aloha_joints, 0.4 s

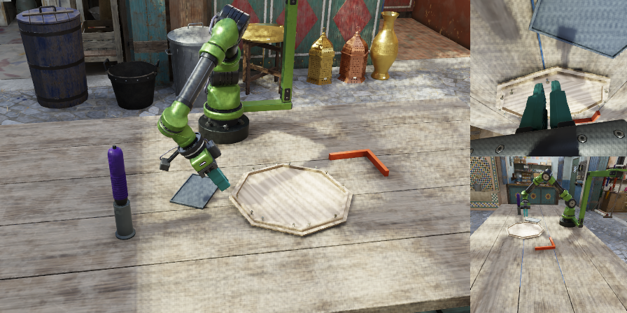R joints -2 42 -35 96 -101 -93 58, 413 -61 829, -2 54 -84, -100 -7 -2, 11. Camera 1481 -205 1527, -86 14 -50, 16 99 1
[-0.036, 0.741, -0.604, 1.679, -1.760, -1.616, 1.010, 0.11]

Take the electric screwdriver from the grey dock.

[-0.061, 0.668, -0.691, 1.724, -1.845, -1.500, 0.686, 0.54]
